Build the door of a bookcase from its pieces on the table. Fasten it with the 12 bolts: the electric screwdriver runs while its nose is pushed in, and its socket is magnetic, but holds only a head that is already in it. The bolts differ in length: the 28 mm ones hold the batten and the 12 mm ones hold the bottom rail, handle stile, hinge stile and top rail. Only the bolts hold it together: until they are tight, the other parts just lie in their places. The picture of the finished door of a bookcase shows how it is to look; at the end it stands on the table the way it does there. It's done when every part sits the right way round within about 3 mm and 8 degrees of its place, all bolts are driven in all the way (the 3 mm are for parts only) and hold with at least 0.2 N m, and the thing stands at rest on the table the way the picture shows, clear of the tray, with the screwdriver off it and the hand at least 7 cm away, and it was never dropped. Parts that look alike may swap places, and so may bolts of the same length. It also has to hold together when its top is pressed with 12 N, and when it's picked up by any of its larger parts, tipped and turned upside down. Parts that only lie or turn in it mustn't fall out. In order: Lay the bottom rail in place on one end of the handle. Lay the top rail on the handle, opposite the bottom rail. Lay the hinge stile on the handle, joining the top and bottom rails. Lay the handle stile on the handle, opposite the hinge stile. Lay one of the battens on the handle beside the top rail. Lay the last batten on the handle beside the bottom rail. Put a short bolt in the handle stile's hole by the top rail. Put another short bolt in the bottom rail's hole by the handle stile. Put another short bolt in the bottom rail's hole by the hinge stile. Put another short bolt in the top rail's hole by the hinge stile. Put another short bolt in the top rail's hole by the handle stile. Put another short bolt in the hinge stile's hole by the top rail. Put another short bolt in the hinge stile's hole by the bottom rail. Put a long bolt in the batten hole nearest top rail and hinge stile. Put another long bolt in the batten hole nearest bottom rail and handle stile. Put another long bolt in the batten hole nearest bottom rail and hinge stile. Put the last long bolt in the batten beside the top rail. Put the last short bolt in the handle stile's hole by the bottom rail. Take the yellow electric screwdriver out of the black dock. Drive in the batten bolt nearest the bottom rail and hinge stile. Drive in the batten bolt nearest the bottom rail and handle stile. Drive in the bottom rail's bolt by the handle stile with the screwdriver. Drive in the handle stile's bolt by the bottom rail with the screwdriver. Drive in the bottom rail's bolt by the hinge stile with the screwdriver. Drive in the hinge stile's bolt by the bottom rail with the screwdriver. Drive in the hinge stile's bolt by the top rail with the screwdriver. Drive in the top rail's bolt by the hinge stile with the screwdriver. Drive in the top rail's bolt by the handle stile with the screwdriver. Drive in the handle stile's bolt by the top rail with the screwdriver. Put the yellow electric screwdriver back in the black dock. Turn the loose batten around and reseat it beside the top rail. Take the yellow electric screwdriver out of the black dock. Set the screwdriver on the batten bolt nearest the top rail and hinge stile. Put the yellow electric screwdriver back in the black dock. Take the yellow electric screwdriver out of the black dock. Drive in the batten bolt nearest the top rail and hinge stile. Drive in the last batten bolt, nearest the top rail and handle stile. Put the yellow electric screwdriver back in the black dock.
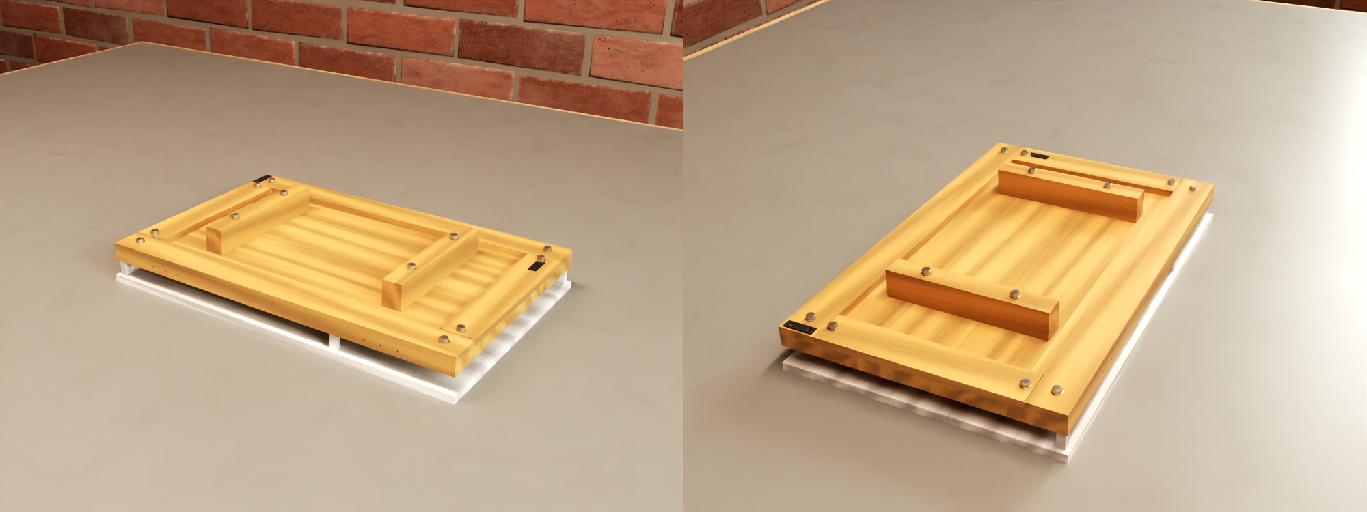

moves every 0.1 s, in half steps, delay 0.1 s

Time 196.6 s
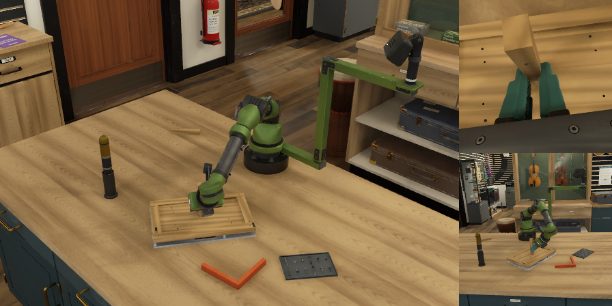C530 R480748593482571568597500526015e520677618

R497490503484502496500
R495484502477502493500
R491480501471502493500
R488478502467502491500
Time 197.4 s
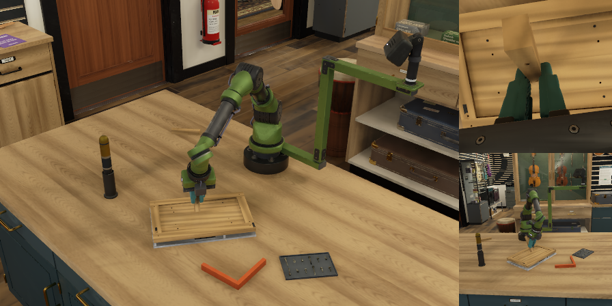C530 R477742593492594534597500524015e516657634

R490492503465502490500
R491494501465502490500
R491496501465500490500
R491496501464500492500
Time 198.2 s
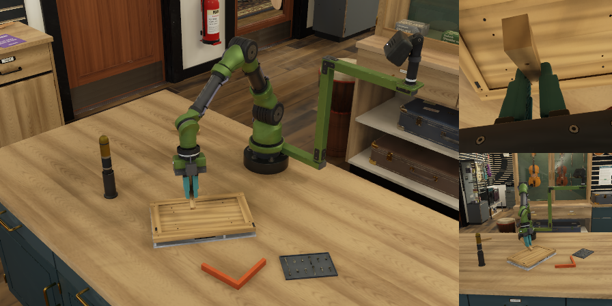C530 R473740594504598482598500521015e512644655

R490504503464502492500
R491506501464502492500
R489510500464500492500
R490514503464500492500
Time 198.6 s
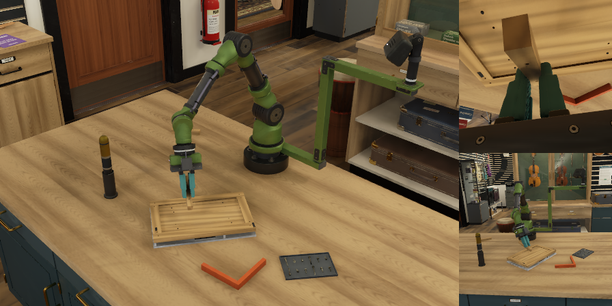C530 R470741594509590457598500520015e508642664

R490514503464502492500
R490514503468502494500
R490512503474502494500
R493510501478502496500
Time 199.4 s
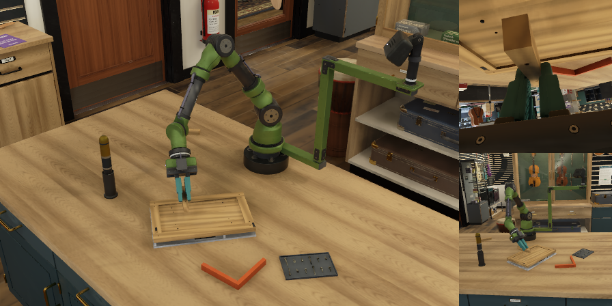C530 R468745595513571431598500519015e494647675

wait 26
R496504494
R491508486
R483514474
R474520464
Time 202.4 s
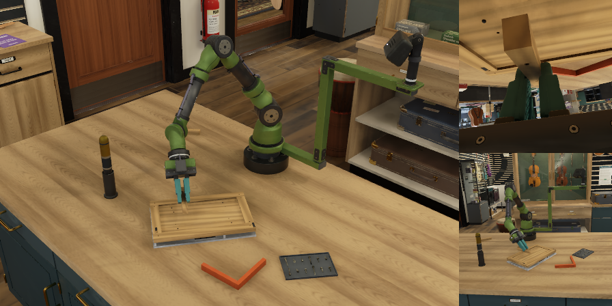C530 R467746593514571431598499519015e493648674

R474524464
R477524467
R485520479
R493514491
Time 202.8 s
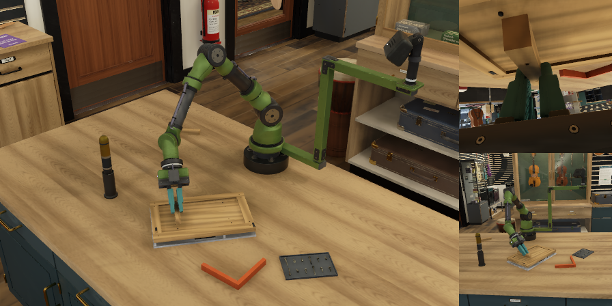C530 R462751586514571431598499519015e486654668

R496508499
hold
R500500500
hold
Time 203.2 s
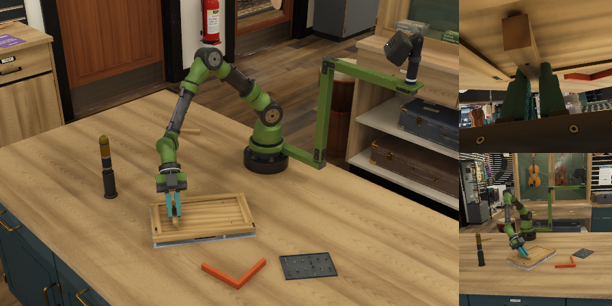C530 R460753585513571431598500519015e485656667

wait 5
R500502500
R501504498
R501506498
R502506501
R502504501500498500500
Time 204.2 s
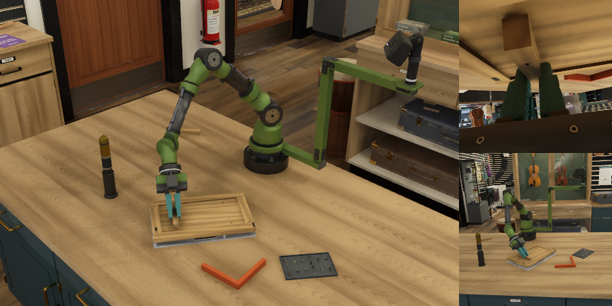C530 R461753585513571431598500518015e484656667

hold
hold
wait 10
R500504500500500500515
R500504500500500500508
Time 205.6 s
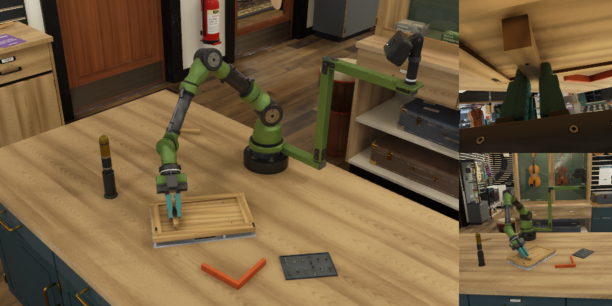C530 R461754585514571431598500519015e484656667

hold
hold
R500496500
R500492500
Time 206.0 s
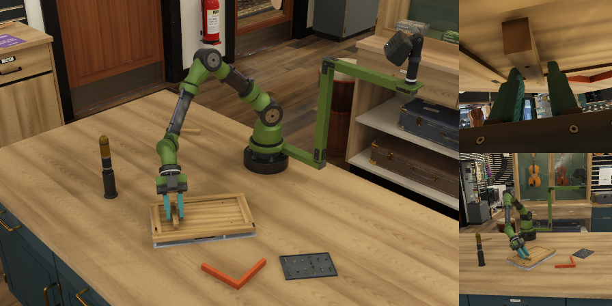C530 R461754585514571431598500519026e484656667

R500486500
R500480500
R500474504500500500509
R500472511
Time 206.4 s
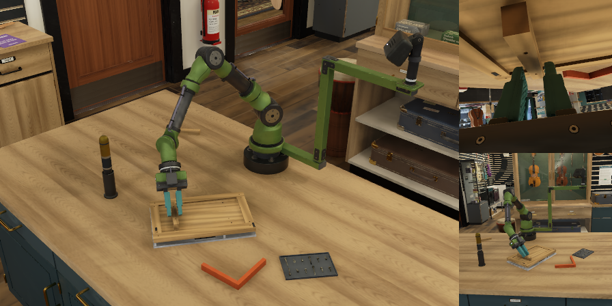C530 R461751585514571431598500519023e486655667

R501474520500500500528
R500478528
R500484537500500500530
R502488544
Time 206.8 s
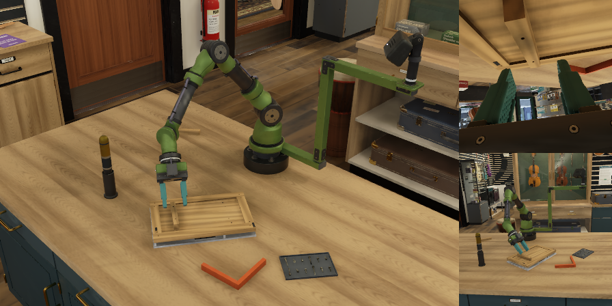C530 R461745590513571431598500519058e489651670

R501488550500500500524
R500488554
R500488554500500500506
R500488549
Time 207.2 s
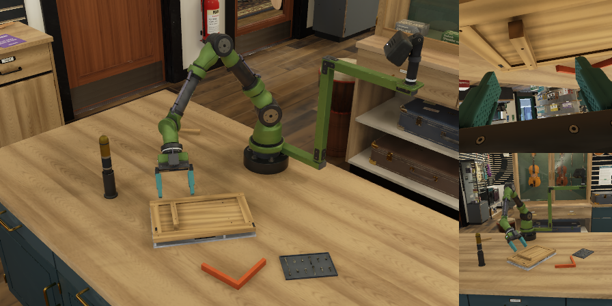C530 R461743601513571431598500519094e493647676

R500490537
R500496517
hold
hold
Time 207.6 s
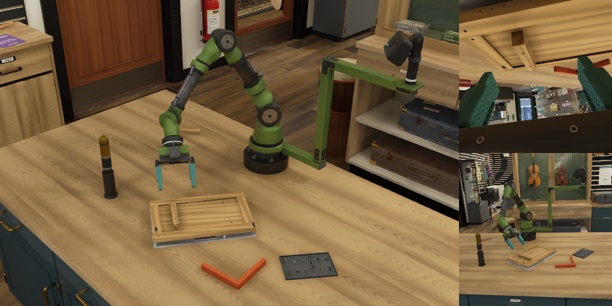C530 R461741607513571431598500519094e496644680

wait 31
R501500503
R500502511503502499500
R500502526504508500500
R500504548508516501500
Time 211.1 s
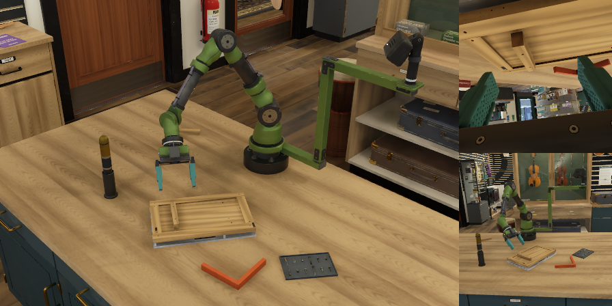C530 R461741608513571431598500518094e496644680

R500506569510522502500
R499508588515526500500
R499508599518530499500
R501506604518532499500
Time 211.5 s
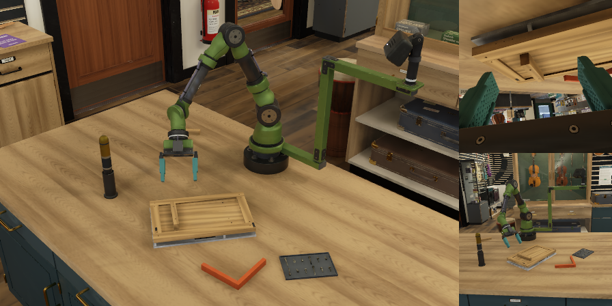C530 R461742622502577436600499503094e504640683

R503508607518532499500
R503510607520532497500
R503510607519532495500
R501510606519532495500
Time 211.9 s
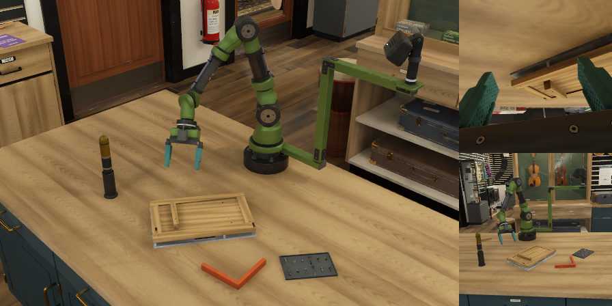C530 R462744644489584447598499479094e516636686

R503510607517532494500
R502508608518534492500
R504508609519534490500
R504508607517532490500
